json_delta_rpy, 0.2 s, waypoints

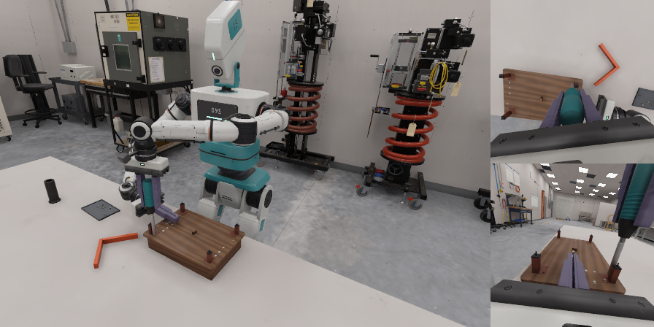R 452 17 87, 2 99 -14, 100 -3 0, 2. L 541 2 196, 1 0 -100, 26 -97 1, 37. Base. Camera 1070 628 687, -81 -42 -40, -48 88 4

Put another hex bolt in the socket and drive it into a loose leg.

{"right": {"position": {"x": 0.8, "y": 13.7, "z": -19.9}, "rotation": {"roll": -0.5, "pitch": 0.6, "yaw": -0.1}, "grip": 0.02}, "left": {"position": {"x": 0.0, "y": -0.1, "z": -3.3}, "rotation": {"roll": 0.5, "pitch": 0.0, "yaw": 0.0}, "grip": 0.00}}
